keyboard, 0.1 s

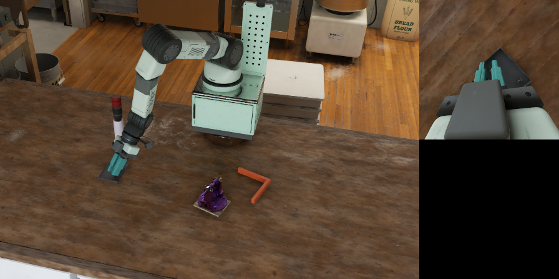R -318 1193 1414, -44 81 -38, -66 0 75, 15. Camera 1228, 2 59 81, 100 -3 0

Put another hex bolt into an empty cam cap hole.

> d1 f1
